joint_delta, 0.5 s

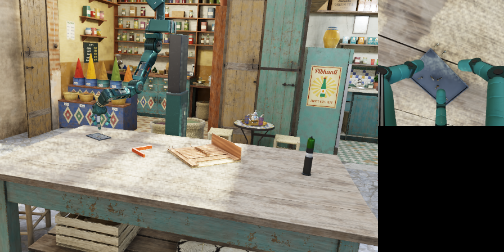R joints -71 27 63 -47 -92 -104, 311 363 72, 6 -21 -98, -98 16 -10, 65, tips 0 -41 149, 35 20 149, -35 20 149. Torso joints 739. Base. Camera -733 2298 605, 21 -95 -23, -97 -23 5

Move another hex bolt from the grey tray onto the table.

R475482534596672368463t500514488i481489488m520488489 B500500500
